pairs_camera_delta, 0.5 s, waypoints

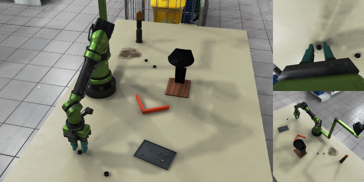R -230 231 1137, 0 79 61, 96 18 -23, 33. Camera 898, -1 -79 -61

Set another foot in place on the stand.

position x=+0 y=+9 z=+6 rotation rx=-0.1 ry=-0.1 rz=+0.0 grip=-3
